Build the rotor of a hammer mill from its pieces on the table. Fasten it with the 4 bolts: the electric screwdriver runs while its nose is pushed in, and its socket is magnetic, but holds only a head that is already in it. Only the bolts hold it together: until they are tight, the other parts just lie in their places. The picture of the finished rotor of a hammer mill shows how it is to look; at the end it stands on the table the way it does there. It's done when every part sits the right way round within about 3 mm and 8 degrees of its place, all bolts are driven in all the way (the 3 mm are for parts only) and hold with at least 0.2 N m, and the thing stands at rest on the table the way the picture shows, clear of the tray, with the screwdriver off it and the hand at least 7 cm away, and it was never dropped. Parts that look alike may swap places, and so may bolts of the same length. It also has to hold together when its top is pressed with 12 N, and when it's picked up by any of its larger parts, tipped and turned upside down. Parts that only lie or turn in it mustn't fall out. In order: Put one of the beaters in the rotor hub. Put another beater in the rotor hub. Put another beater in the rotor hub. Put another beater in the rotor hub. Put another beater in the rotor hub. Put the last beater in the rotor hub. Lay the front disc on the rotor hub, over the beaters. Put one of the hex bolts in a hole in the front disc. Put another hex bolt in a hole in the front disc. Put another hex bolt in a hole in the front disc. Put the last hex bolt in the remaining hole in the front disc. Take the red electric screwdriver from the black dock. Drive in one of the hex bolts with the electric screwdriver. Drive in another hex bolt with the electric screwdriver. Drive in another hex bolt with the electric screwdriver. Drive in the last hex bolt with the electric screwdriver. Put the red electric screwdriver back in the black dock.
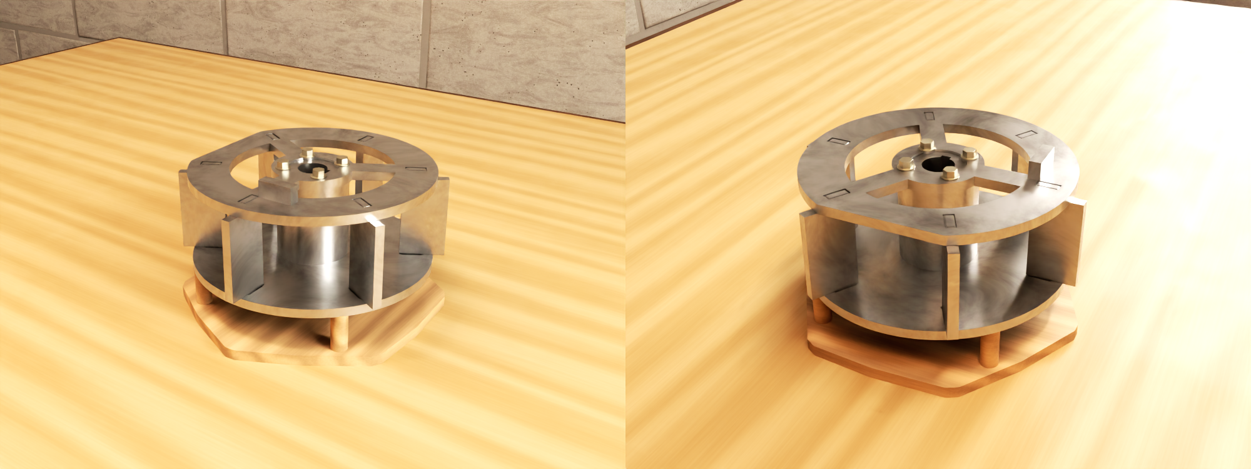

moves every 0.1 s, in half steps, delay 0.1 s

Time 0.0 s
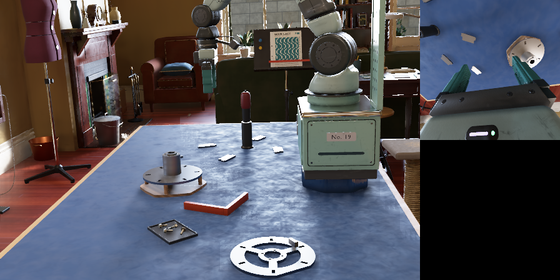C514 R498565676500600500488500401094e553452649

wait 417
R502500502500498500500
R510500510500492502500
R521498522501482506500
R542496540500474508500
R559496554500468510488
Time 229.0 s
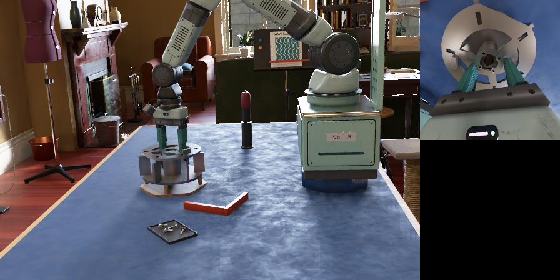C514 R468603637500600500412500547060e515480624

R496504501
R496504499
R497506497
R501506496
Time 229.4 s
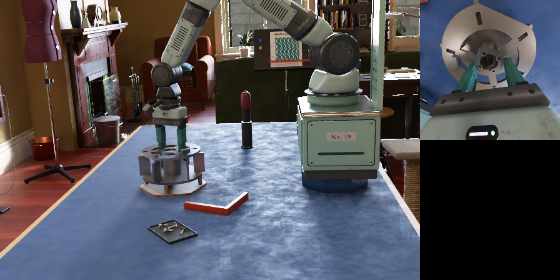C514 R467603637500600500412500547060e515480624

R507506496
R506506501
hold
hold
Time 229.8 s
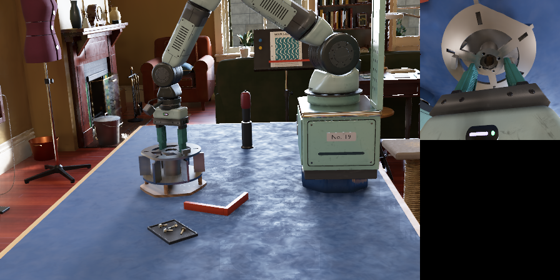C514 R468603637500600500412500547060e515480624

R500508500
R500510500
R500512500
hold
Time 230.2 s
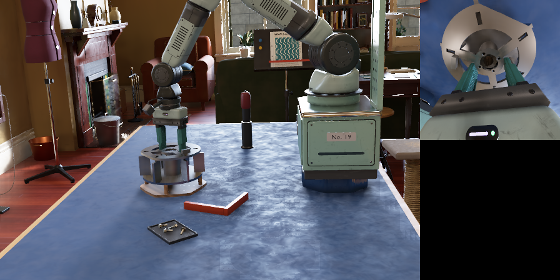C514 R468604637501600499412501547059e515480624

R500510500
hold
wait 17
R502502500
R502498500
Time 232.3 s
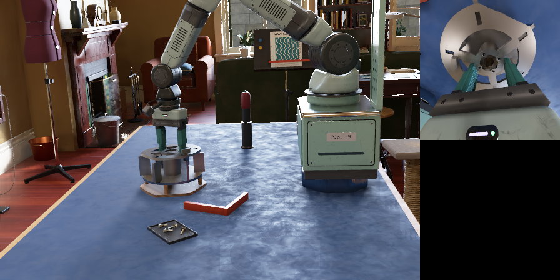C514 R468604637501600499412501547060e515480624

R502494500
R500488500
R500486500
R500484500
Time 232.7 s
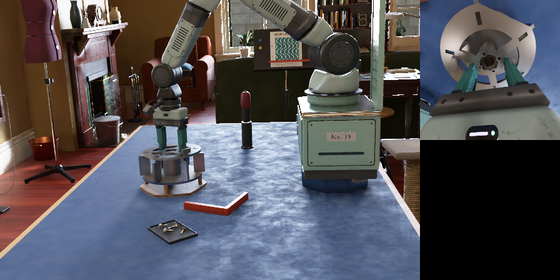C514 R468603637501600500412501547060e515480624

R500486500
hold
R500492500
hold
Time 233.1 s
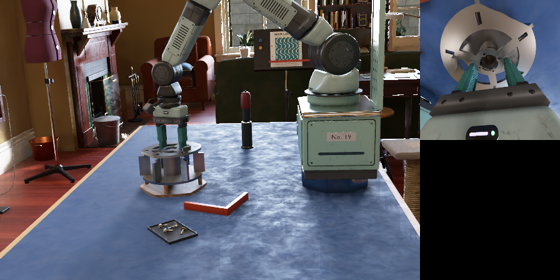C514 R468602637501600500412500547060e516479623

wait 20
R500498500502500502500
R500500500505500505500
R500502500505500505500
R500502500
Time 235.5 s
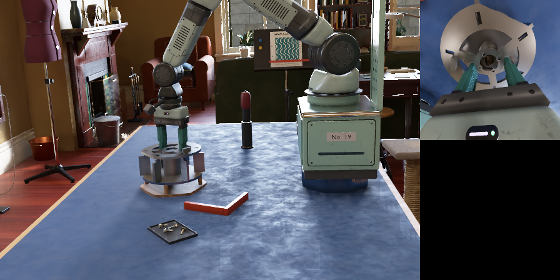C514 R468603637498600503412497547060e516479622

R500502500
R500500500
R500502500
hold
R498502500
hold
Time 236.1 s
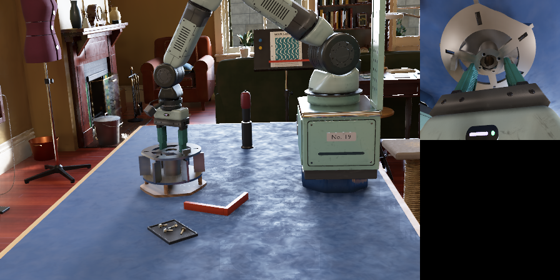C514 R468604637498600503412497547060e516479622

R496502501
R496502501
R498502498
R502502500
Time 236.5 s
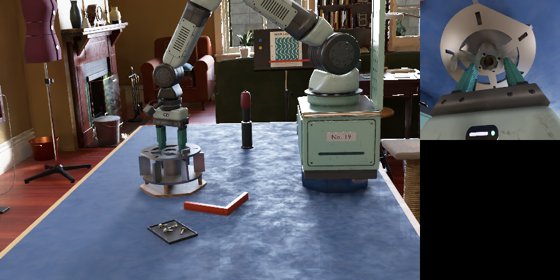C514 R467604637498600503412497547060e516480622

R504502499
R506504501
hold
R503504503
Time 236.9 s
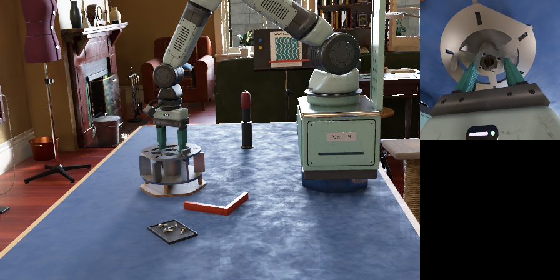C514 R468604637498600503412497547060e516479622

R499504504
R497504503
R498504498
R499504496
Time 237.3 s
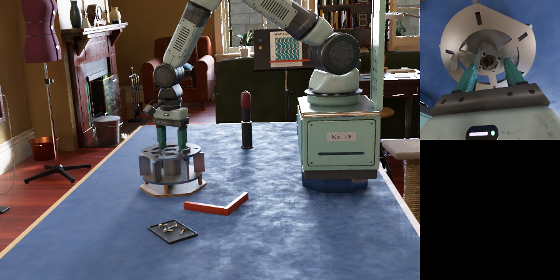C514 R467604637498600502412497547060e516480622

R501504496
R503506497
R504506501
hold
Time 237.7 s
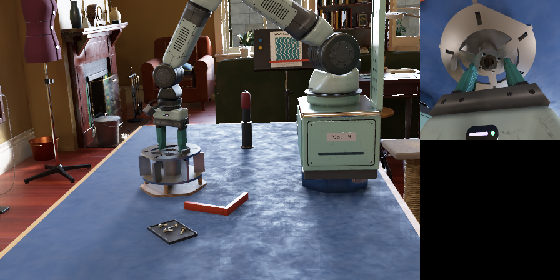C514 R468604637498600503412497547060e516479622

R502508502
R502510502
R502512500
R502514500
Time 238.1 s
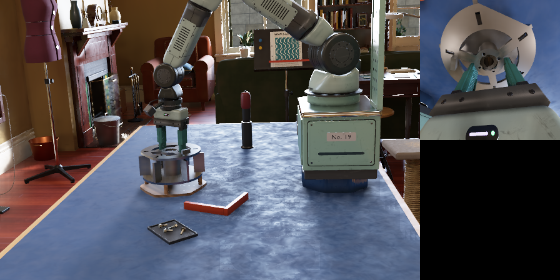C514 R467604637497600502412497547060e516479622

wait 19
R502508502
R502502502
R502498502
R502494500
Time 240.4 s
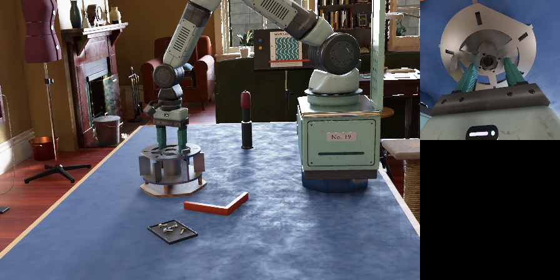C514 R468604637498600502412497547060e516480622

R502490500
R500488500
R498486500
hold
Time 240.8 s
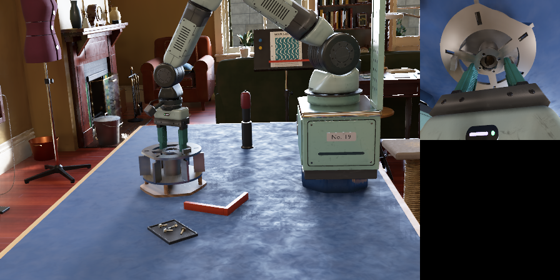C514 R468603637498600503412497547060e516479621

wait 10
R500494500
hold
hold
hold
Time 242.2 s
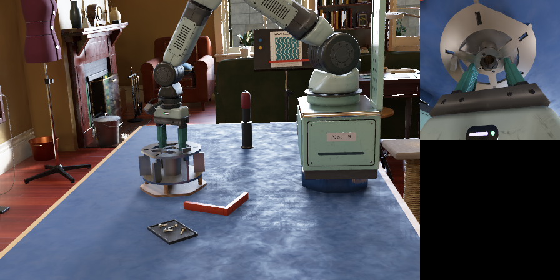C514 R468603637498600503412497547060e516479621

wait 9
R500496498
R500500498
R500502498
R500502500
R500500500
R500500500
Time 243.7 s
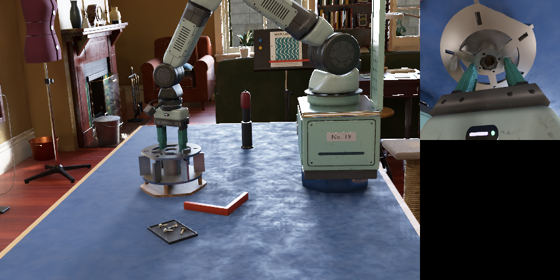C514 R468604637498600503412497547060e516480621

R500500500
R502500502
R500498502500500498500
hold
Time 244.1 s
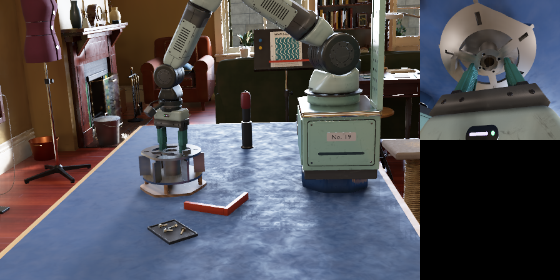C514 R468604637498600503412496547060e515480622

R498498500
R498498498
R499498496
R501498496
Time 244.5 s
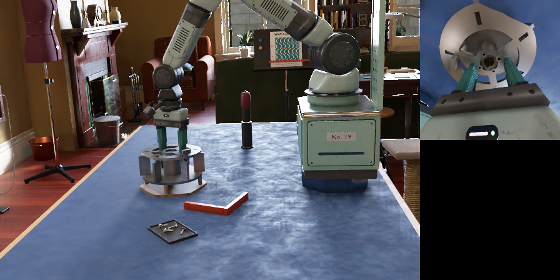C514 R468604637499600503412498548060e515480621

R502498500
R502496502
R503496503
R501496504
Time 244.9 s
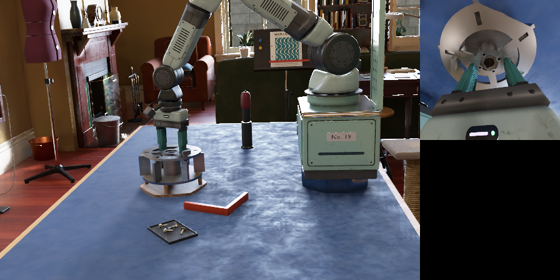C514 R468605637499600503412497547060e515480621

R499496504
R497494503
R496494501
R498496498
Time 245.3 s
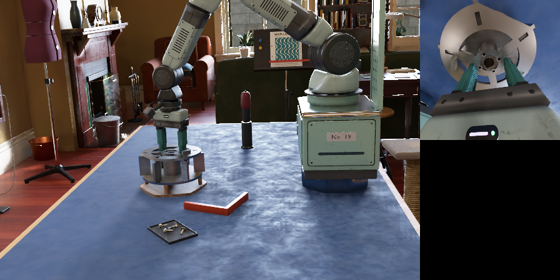C514 R468605637499600503412498547060e515481622

R500496498
R502496498
R502496498
R502498500
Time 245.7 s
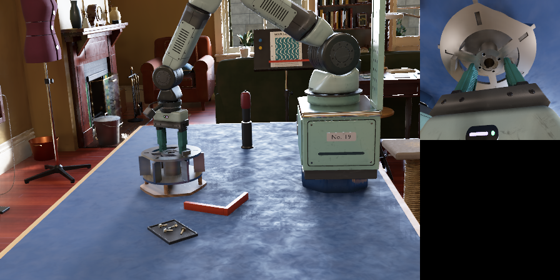C514 R468605637499600503412497547060e515481621

R500498500
R500498500
R500500498
R500502500
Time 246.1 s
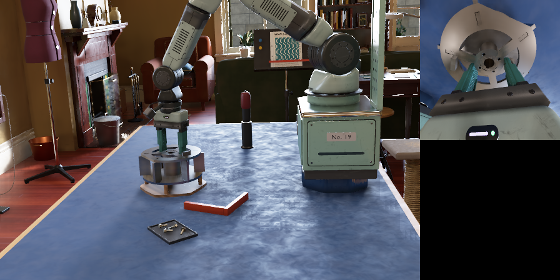C514 R468605637499600503412497547060e515481621

hold
hold
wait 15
R500506500500500500514
R500506500500500500508
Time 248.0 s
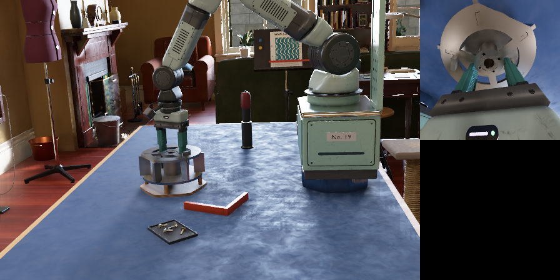C514 R468606637499600503412498547065e515481622

hold
hold
hold
hold
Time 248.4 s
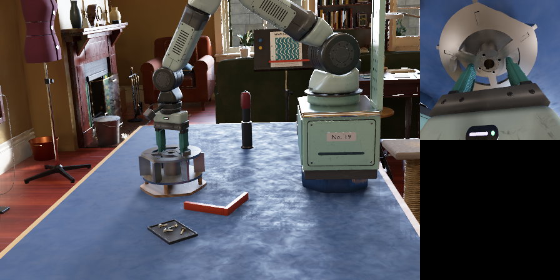C514 R468606637499600503412498547068e514481622

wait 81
R500488498
R502470498
R501454485
R498446466500502500503
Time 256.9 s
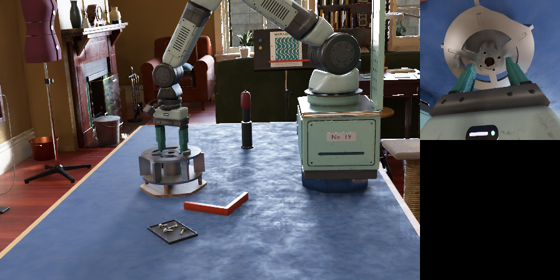C514 R468601636499600503412498547068e517478620

R494458438
R491480414500502500489
R490502402500502500500
R492514399500504498476
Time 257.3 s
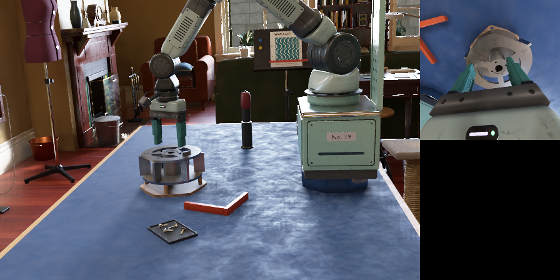C514 R467596620499600503413498549068e521476610

R492518399
R491518397500504498474
R492520399498510500500
R494524401495518503500e502526454
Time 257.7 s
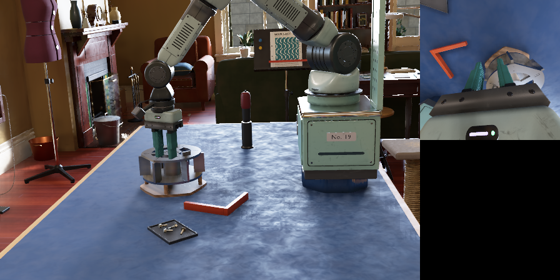C514 R465599599500600502415499553028e522482598

R496530400491522504500
R498538400489522507500
R494542403491518506500
R492544403491516506500
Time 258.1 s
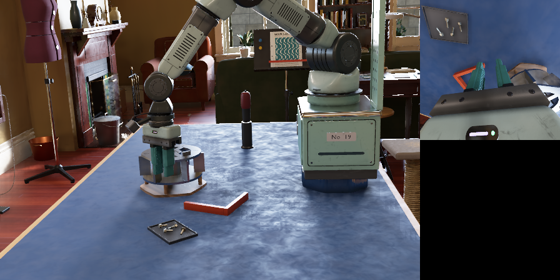C514 R465607579497600496424500565028e522488589

R489546406492514508500
R490546410494514508500
R490544420495514505500
R491542434495512505500
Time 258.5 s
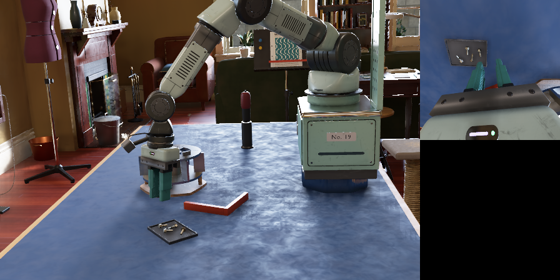C514 R463616560492599493431500572028e523499579

R493540452495510503500
R494534473497508503500
R495522487
R497510497
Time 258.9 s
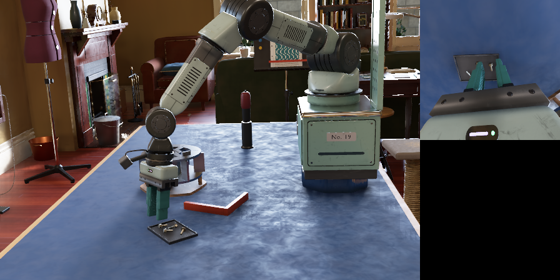C514 R462623553490599491435500576028e522506575

R500502500
hold
hold
hold
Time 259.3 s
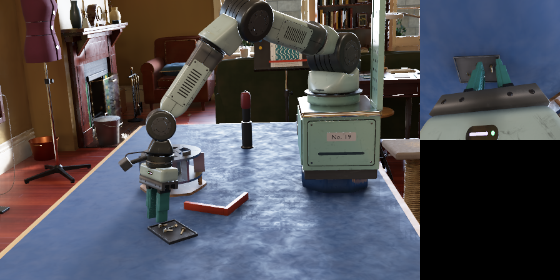C514 R462623553489599491435500576028e522506575

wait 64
R500502500500500500489
R498506498
R498510498
R498514500500502500500
R500516500
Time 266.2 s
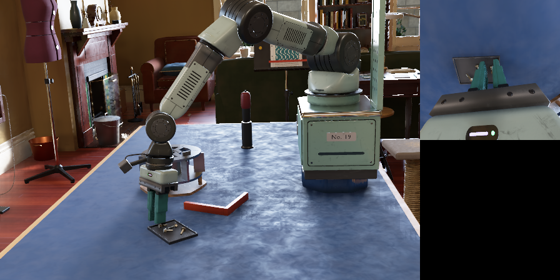C514 R462625553489599491435500576017e522508575

R500518500
R500518500
R500512502
R500506500
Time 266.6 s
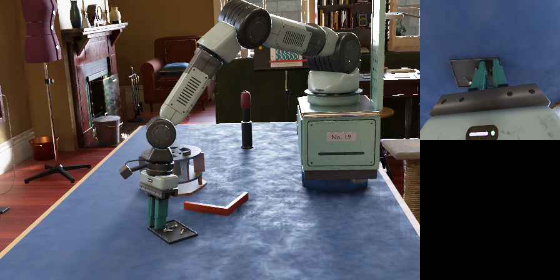C514 R462628553489599491436500576017e521510575

R500504500500502500500
hold
hold
hold
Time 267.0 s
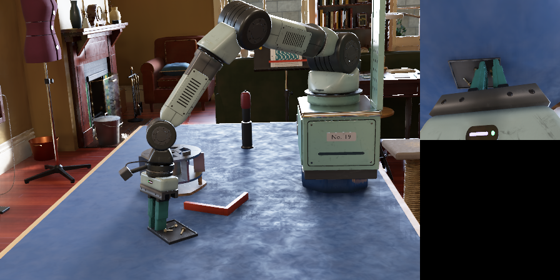C514 R462629553489599491436500577017e521511575

hold
hold
R498500500500500500483
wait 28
R500488500500498500500
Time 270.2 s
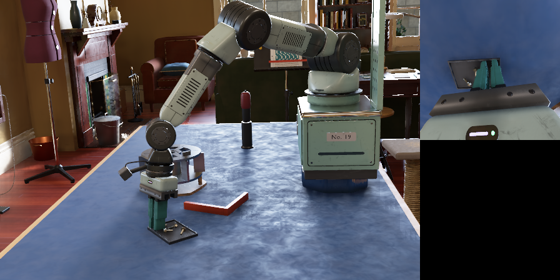C514 R462629553489599491436500577011e521511575

R500472502500496500500
R500452516500486500500
R500440535500472500500
R492438557498464500500
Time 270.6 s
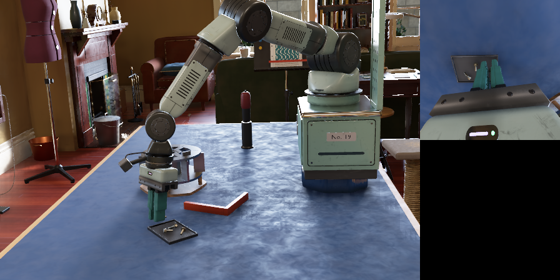C514 R461620557490599490429500570011e521503579

R488448572498460500500
R483454586498460500500
R483456588497460503500
R485458587493462504500
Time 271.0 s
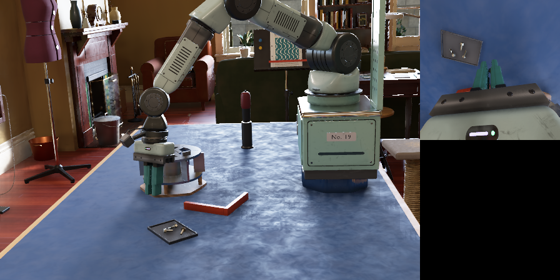C514 R458610572492599485412500548011e516492594

R485456589491462504500
R489454587482462504500e482464629
R495454585475462506500
R502456590467466507500
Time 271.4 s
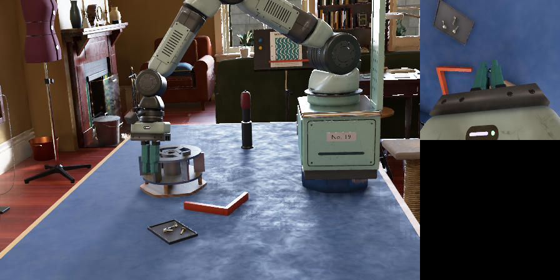C514 R456601590494596472402500522011e513484620

R512462590462470506500
R518470588458476505500
R521476585456482504500
R526482586455488502500
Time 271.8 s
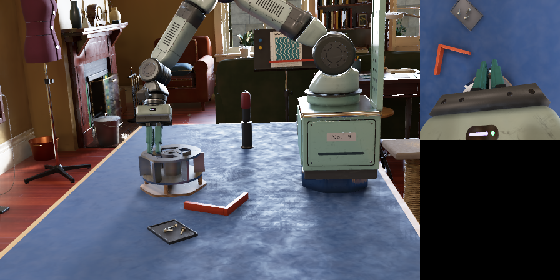C514 R458594608497584446400500505011e514484652

R530486586455490502500
R532492585457492500500
R534496587455494500500
R529500575459494499500
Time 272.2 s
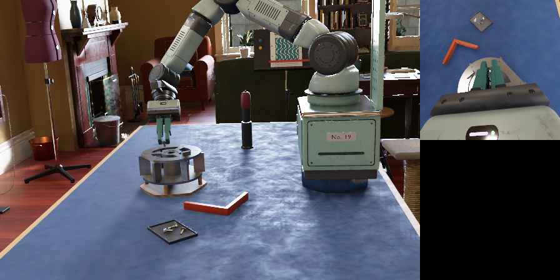C514 R464592626501564423400500499011e518494676

R526508570461496501500
R517514547469496499500
R510520526477500499500
R504516509487500499500
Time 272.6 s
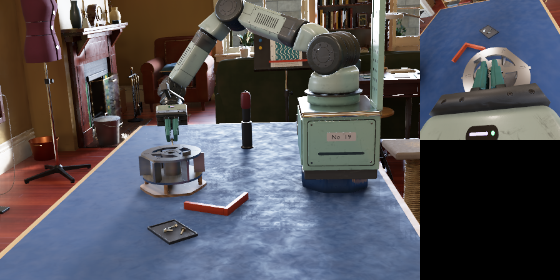C514 R468594637503544410400500497011e521507689

hold
hold
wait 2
R500500500
hold
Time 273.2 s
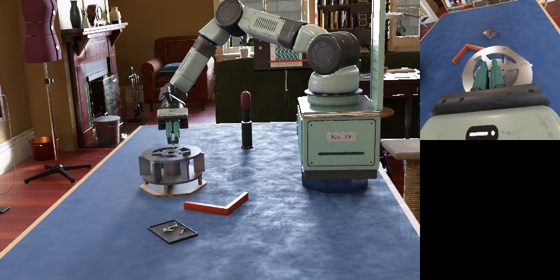C514 R468595637503542410400500497011e520509690

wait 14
R500502500498498502500
R500506498
R500508498
R500506500
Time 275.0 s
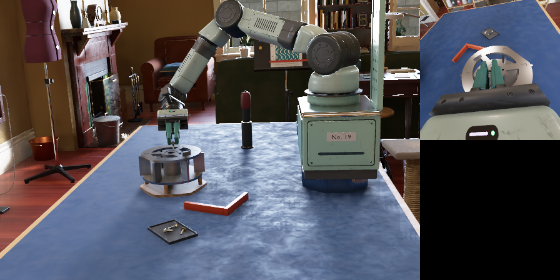C514 R468596637503542409400499496011e520510690

R500506500
R498506500
R498504498
R498504498
